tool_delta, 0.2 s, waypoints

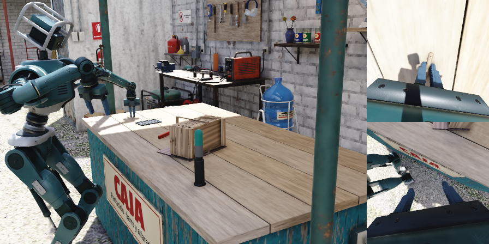R -359 325 1543, 14 94 31, 91 1 -42, 70. L -378 587 2614, 0 100 0, 98 0 18, 11. Base. Camera 599, -1 24 97, 100 3 0

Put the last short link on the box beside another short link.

R500500500 L486503470500500500489 B500500500
